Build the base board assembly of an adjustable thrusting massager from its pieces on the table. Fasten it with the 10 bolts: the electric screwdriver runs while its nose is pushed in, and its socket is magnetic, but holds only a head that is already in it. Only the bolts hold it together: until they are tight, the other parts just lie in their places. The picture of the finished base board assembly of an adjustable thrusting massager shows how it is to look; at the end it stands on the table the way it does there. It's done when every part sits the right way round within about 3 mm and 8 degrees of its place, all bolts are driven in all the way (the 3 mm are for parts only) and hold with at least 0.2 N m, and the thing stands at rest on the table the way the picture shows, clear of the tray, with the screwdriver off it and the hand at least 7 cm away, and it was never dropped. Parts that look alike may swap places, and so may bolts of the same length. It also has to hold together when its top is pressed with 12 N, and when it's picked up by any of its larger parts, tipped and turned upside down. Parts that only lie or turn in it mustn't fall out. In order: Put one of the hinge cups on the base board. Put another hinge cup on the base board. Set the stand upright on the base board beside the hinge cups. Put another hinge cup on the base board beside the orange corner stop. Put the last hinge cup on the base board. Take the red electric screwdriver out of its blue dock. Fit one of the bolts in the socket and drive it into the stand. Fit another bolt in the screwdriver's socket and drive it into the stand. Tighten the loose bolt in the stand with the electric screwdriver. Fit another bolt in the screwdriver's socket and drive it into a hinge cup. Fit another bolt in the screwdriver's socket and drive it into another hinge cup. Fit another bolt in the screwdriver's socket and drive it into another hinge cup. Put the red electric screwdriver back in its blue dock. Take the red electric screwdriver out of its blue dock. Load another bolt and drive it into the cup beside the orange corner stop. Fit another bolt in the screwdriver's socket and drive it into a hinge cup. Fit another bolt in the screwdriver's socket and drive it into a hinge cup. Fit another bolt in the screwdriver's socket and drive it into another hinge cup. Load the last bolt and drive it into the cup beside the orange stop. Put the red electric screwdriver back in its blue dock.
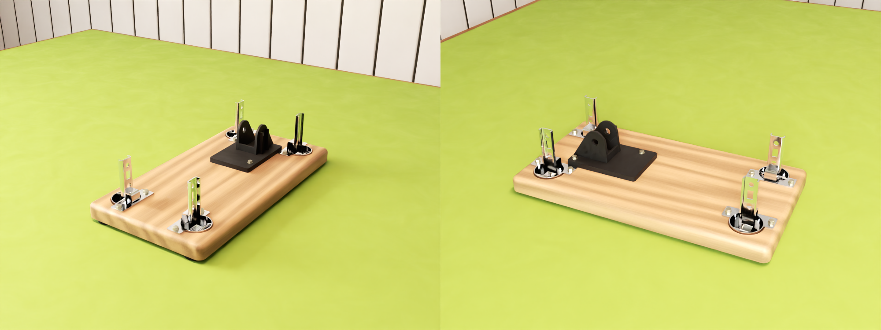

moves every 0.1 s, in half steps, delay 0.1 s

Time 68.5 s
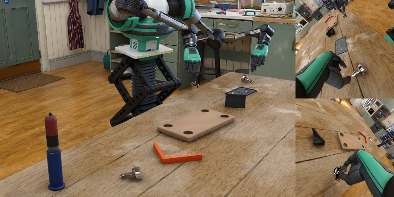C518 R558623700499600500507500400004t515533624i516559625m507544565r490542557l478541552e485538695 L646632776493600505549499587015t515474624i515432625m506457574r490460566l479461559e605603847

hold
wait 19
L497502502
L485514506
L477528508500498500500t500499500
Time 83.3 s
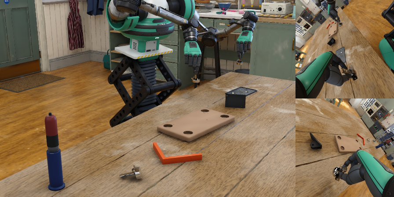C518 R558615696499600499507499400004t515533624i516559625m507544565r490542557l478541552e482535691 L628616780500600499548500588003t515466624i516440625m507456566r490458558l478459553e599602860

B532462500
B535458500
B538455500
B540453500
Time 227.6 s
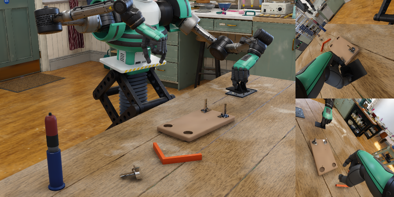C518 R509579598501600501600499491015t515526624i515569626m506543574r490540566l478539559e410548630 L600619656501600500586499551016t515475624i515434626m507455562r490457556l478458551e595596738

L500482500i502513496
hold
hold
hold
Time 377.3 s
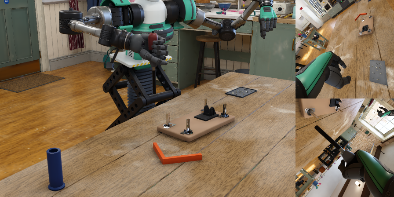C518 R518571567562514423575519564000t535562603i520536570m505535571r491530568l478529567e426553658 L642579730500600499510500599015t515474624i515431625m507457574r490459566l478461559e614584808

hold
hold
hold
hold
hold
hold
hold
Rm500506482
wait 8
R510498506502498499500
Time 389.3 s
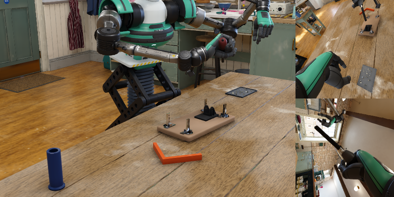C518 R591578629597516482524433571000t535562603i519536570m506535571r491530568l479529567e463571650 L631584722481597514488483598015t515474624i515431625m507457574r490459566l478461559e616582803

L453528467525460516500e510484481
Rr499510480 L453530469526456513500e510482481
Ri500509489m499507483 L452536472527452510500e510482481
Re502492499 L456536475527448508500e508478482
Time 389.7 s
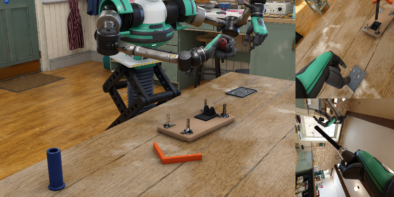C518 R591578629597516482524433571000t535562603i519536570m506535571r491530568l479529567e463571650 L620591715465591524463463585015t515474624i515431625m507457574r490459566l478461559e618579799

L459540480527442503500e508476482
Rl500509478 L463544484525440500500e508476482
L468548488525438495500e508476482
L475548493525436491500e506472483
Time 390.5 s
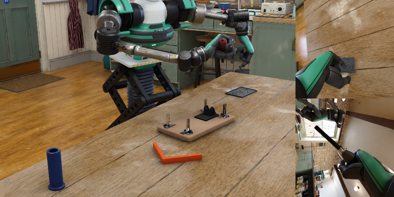C518 R591578629597516482524433571000t535562603i520536570m505535571r491530568l478529567e463571650 L608611711453587514413452509015t515474624i515431625m507457574r490459566l478461559e621568791

L511542524512440472500e504470491
L515540531509442472500e503474494
L521534532506444469500e502476495
L523528533503448469500e502476496
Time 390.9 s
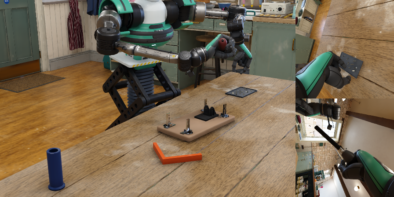C518 R591578629597516482524433571000t535562603i520536570m505535571r491530568l478529567e463571650 L612620716468595503410471467015t515474624i515431625m507457574r490459566l478461559e622562790

L522526536504454470500e502480496
Rm500506483 L524520535502460471500e501482497
L525512532500464475500e500480500
L520512530499470478500e500484500
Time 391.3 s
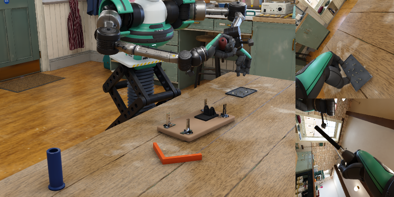C518 R591578629597516482524433571000t535562603i520536570m505535571r491530568l478529567e463571650 L618625723489599497422489439015t515474624i515431625m507457574r490459566l478461559e622558789

L518510527500474479500e500488500
L515504522500480484500
L512504516500486488500e500492500
Ri500509488 L506502510500492491500
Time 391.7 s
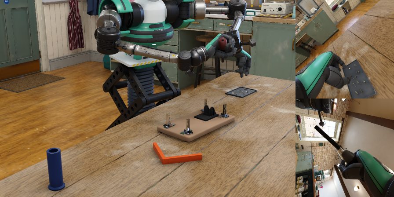C518 R591578629597516482524433571000t535562603i520536570m506535571r491530568l478529567e463570650 L622627728503600495433498426015t515474624i515431625m507457574r490459566l478461559e622555790

L503500505500496496500
hold
hold
L498498501
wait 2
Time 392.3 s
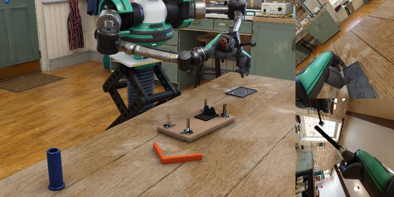C518 R591578629597516482524433571000t535562603i520536570m506535571r491530568l478529567e463570650 L623627729506600495435500424015t515474624i515431625m507457574r490459566l478461559e622554790

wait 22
Ri500509489
Rr498510481
hold
Lt500505501i500494501
Lt499517502i499481502
Lt500529501i500474501
Lt501530498i501473497
Lt501521496i501482496
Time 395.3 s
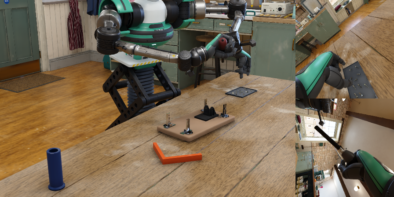C518 R591578629597516482524433571000t535562603i520536570m506535571r491530568l478529567e463570650 L623627729506600495435500424042t514492626i514412627m507457574r490459566l478461559e622554790

hold
Lt500504499
hold
Rr499510480l501509477
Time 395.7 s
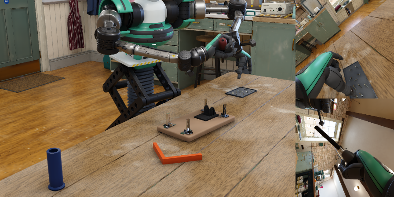C518 R591578629597516482524433571000t535562603i520536570m506535571r491530568l478529567e463570650 L623627729506600495435500424072t515512623i515394623m507457574r490459566l478461559e622554790

hold
hold
hold
hold
hold
hold
Rm499507482
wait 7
Rl500509478
hold
hold
hold
Rr499510481
hold
hold
hold
hold
hold
hold
Rm500507483 L498504501500502500500t500495501i500512502
L494510501500506500500t500489502i500518499
L492516502500508500500t500489501i500516495
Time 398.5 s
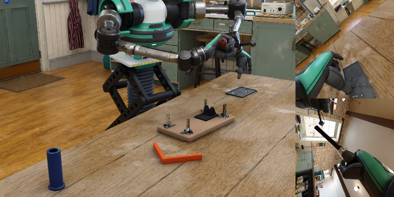C518 R591578629597516482524433571000t535562603i520536570m505535571r491530568l478529567e463570650 L623628729506600495435500424069t515511623i515398624m507457574r490459566l478461559e622554790

L492518502500508500500t500489499i500512487
L492520502500510500500t500490494i501511485
L490520503500510500500t499489487i501510489
L490518503500510500500t500489484i501510496
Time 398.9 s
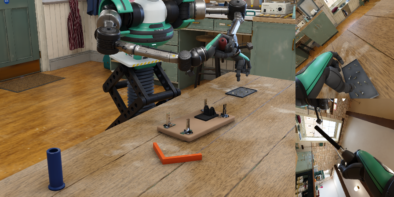C518 R591578629597516482524433571000t535562603i520536570m506535571r491530568l478529567e463570650 L621632729505600495430500429041t516495623i516421612m507457574r490459566l478461559e622556789

L490518503498510501500t500490488i501510500
L490518503498510501500t501489494i501512500
L490520503500510500500t502490498i501505500
L489520501500510500500t502490500i501505500e501500493
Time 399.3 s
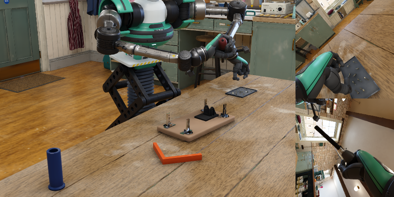C518 R591578629597516482524433571000t535562603i520536570m506535571r491530568l478529567e463570650 L619636730505600494425500434020t516481607i517434608m507457574r490459566l478461559e622557790

L489518501500508500500t501493500
L494510501499506498500t500493500
L496504500t500500498i501505497r500500499l501500499
Lt501493496i502512494m500500498r500500497l501500498
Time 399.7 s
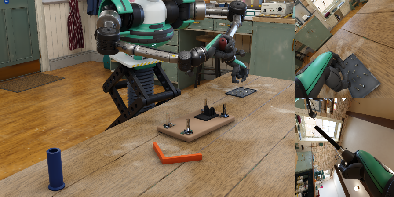C518 R591578629597516482524433571000t535562603i520536570m506535571r491530568l478529567e463571650 L617639730505600494421500439007t517470607i518439608m507457574r490459566l478461559e622558789

Lt502486492i503516490m500500497l501500497
Lt501486494i502511494m500500497r500500497
Lt499504503i498489506m499500502r500500502l500500502
Lr500500502l500500502
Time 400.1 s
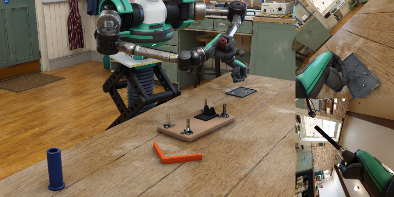C518 R591578629597516482524433571000t535562603i520536570m506535571r491530568l478529567e463571650 L617640730505600494421500439000t519462602i520450602m507457571r490460563l479461557e622558789

Lt499506503m500500502
Lt500503502m500499501r500500501l500500501
Lt500501501
hold
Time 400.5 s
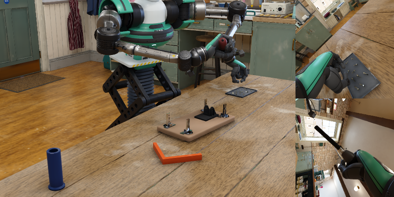C518 R591578629597516482524433571000t535562603i520536570m506535571r491530568l478529567e463571650 L617640730505600494421500439005t518467606i518439608m506456574r490460566l479461559e622558789

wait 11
Rm499506482
hold
hold
hold
hold
hold
hold
hold
hold
Rm500507482
hold
hold
hold
hold
hold
hold
hold
hold
hold
Rr498510480
hold
hold
Ri501509488
hold
hold
hold
hold
Rr499510480
Ri500509488
hold
hold
hold
hold
Rr499510481
L501500502
L503512498
L508526493501502502500
L508534491
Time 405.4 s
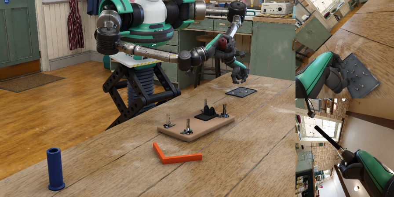C518 R591578629597516482524433571000t535562603i520536570m506535571r491530568l478529567e463571650 L617642730505600494421500439005t518467606i518439608m506456574r490460566l479461559e622558789

L508536491500502500500
Rl501509477 L504532495
L502524499
L501514502
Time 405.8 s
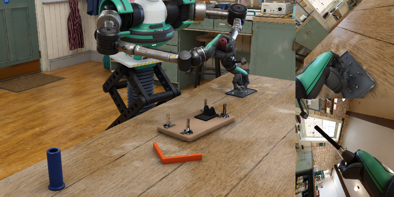C518 R591578629597516482524433571000t535562603i520536570m506535571r491530568l479529567e463571650 L619649728504600495420500440005t518467606i518439608m506456574r490460566l479461559e622561785

Ri500509489
L498500501
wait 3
Rm499507483
L500502500
L500504500
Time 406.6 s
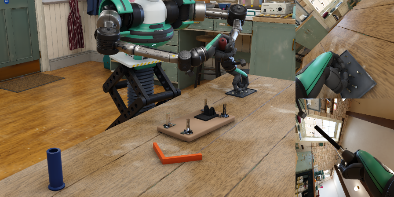C518 R591578629597516482524433571000t535562603i520536570m505535571r491530568l479529567e463571650 L619650728504600494420500440005t518467606i518439608m506456574r490460566l479461559e622562785

L500504500
Rl500509478 L500504500
L498504501
L498504501
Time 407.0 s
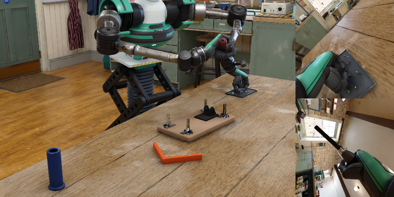C518 R591578629597516482524433571000t535562603i520536570m505535571r491530568l479529567e463571650 L619651728504600494420500440005t518467606i518439608m506456574r490460566l479461559e621563785

L500498500
L500498500
hold
hold
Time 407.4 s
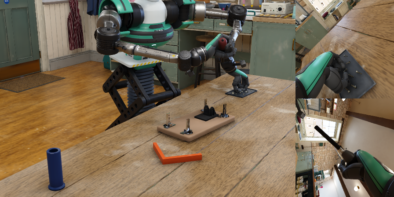C518 R591578629597516482524433571000t535562603i520536570m505535571r491530568l478529567e463571650 L619651728504600494420500440005t518467606i518439608m506456574r490460566l479461559e621563785

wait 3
Rm500506483
Lt500497499i500503499m500500499r500500499l500500499
L499500503m500500497r500500497l500500497
Rr498510481 Lt500496498i500504498m500500497
Lt500497499m500500497r500500497l500500497
Lm500500497r500500497l500500498
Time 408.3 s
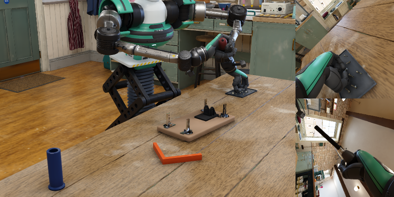C518 R591578629597516482524433571000t535562603i520536570m506535571r491530568l478529567e463571650 L619651728504600494420500440000t518464605i519443606m506456571r491460563l479461557e621563785

Li500501500m500500497l500499498
L500500500t500499500i500501500m500500497r499500497l500499498
Rr499510481 Lt500499500i500501500m500500497r499499498l500499498
Lt500499500i500502500r500499498
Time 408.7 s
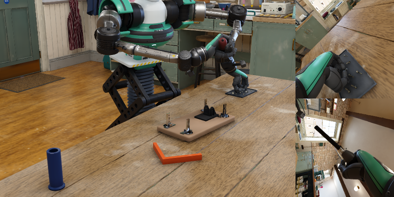C518 R591578629597516482524433571000t535562603i520536570m506535571r491530568l478529567e463571650 L619651728504600494420500440000t518462605i519444606m506456567r490460559l479460554e621563785

L500500500i500501500m500499498r500499499l500499499
Lt500498500i500502500r500499499
hold
L498500501t500498500
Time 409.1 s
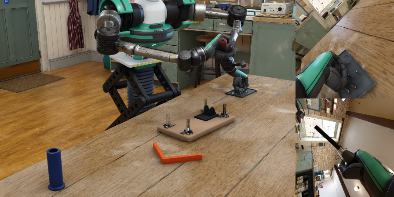C518 R591578629597516482524433571000t535562603i520536570m506535571r491530568l478529567e463571650 L619652728504600494420500440000t518460605i519446606m506455564r490458558l478459552e621563785

Li500502500
hold
L500502500t500498499
hold
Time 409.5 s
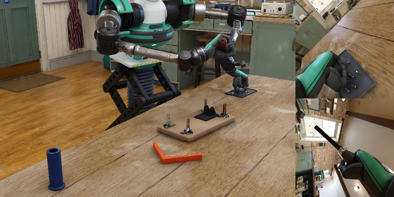C518 R591578629597516482524433571000t535562603i520536570m506535571r491530568l478529567e463571650 L619652728504600494420500440000t518460605i519446607m506455564r490458558l478459552e621563785

L500500500
hold
hold
Li500502499
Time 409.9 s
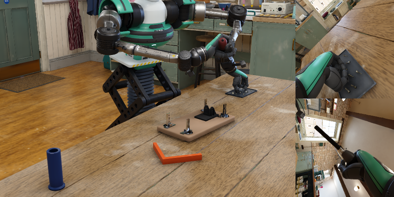C518 R591578629597516482524433571000t535562603i520536570m506535571r491530568l478529567e463571650 L619652728504600494420500440000t518460605i519446607m506455564r490458558l478459552e621563785

hold
hold
hold
Le474624568
hold
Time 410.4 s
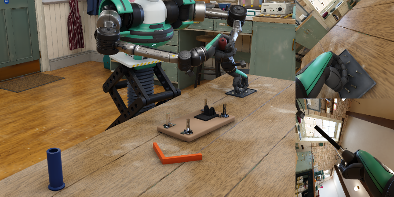C518 R591578629597516482524433571000t535562603i520536570m506535571r491530568l478529567e463571650 L619651727504600494419500441000t518460605i519446607m506455564r490458558l478459552e621563785

L511496515
L511492515t500499500m500500501
L501484502r500500501
L497480499i500501500m500500502l501501501
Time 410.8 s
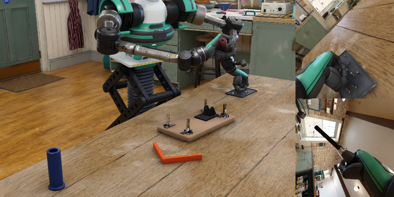C518 R591578629597516482524433571000t535562603i520536570m506535571r491530568l478529567e463571650 L619650728504600494420500440000t518460605i519446607m506455565r490458558l478459552e618578793

L500474500
L501474502
Li500502499
Lr500500501
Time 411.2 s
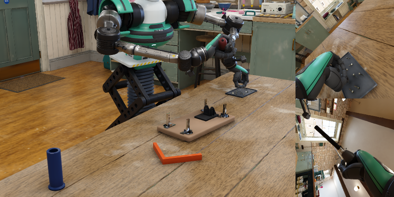C518 R591578629597516482524433571000t535562603i520536570m506535571r491530568l478529567e463571650 L619646728504600494420500440000t518460605i519446607m506455566r490458559l479460553e619577794

Ll500500501
hold
hold
L500498500m500501501
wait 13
Rr499510481
hold
hold
hold
hold
hold
hold
hold
hold
hold
Lt500499500
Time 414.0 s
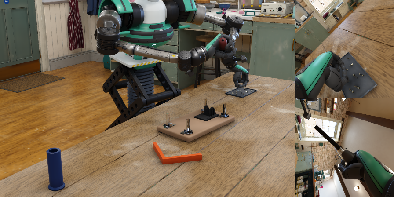C518 R591578629597516482524433571000t535562603i520536570m506535571r491530568l478529567e463571650 L619645728504600494420500440000t518460605i519447607m506456567r490458560l479460554e619577794

hold
hold
Rm499507483
L498496501497502499500
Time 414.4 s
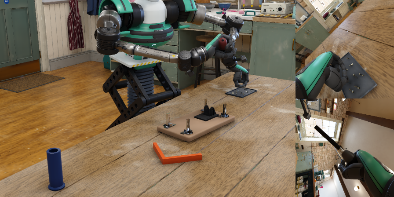C518 R591578629597516482524433571000t535562603i520536570m505535571r491530568l478529567e463571650 L619645728504600494420500440000t518460606i519447607m506457567r490458560l479460554e619577794

L498484497496504500500
L494472490491508500500
L491472480485518502500
L488480475479524500500
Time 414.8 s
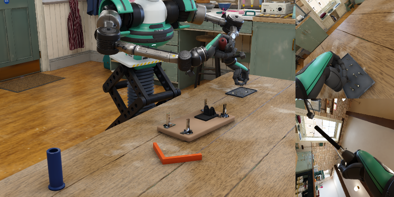C518 R591578629597516482524433571000t535562603i520536570m505535571r491530568l478529567e463571650 L618642726504599489417497444000t518460606i519447607m506457567r490458560l479460554e619575796

L487486473476526502500
L486486471476528502500
L488484470475528500500
L487484468472528500500
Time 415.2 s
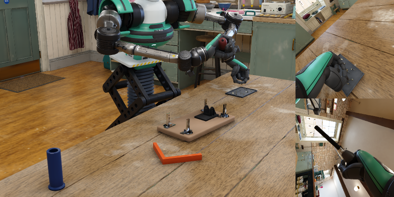C518 R591578629597516482524433571000t535562603i520536570m505535571r491530568l478529567e463571650 L615638719499596473408488463000t518460606i519447607m506457567r490458560l479460554e619573801

L486484467472526500500
L484484468471524498500
L485484465470524496500
L485484465471522493500
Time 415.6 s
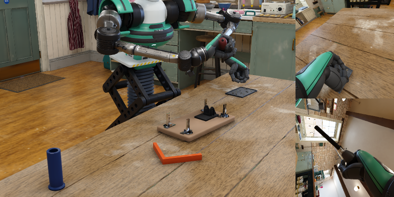C518 R591578629597516482524433571000t535562603i520536570m505535571r491530568l478529567e463571650 L612635711493589455403484484000t518460606i519447607m506457567r490458560l479460554e618571807

L485484462470522492500
L483484462469520490500
Rm500506482 L481482458468518488500e500502500
L479480455469516486500
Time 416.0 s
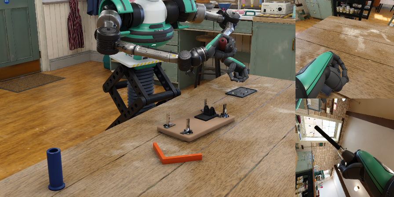C518 R591578629597516482524433571000t535562603i520536570m505535571r491530568l478529567e463571650 L609631702490578438401489502000t518460606i519447607m506457567r490458560l479460554e617572810

L477478451471514482500
R504498502 L476480449472510479500
R521498509 L477478447473508476500
R538498515 L478478448476506479500
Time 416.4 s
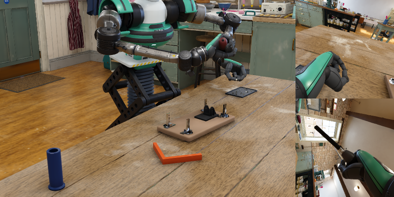C518 R592578629597516482524433571000t535562603i520536570m506535571r491530568l478529567e464571650 L604626691493565424401505513000t518460606i519447607m506457567r490458560l479460554e617575806

R546498520 L482476455485504486500
R540496518 L488476467
R522496510 L495482482
R505498504498500501500
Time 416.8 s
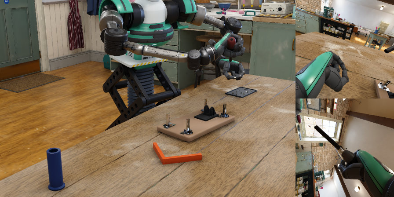C518 R600578633597516483524433571000t535562603i520536570m505535571r491530568l478529567e471572651 L601621682497558419402515514000t518460606i519447607m506457567r490458560l479460554e617580798

hold
R498498501
hold
hold
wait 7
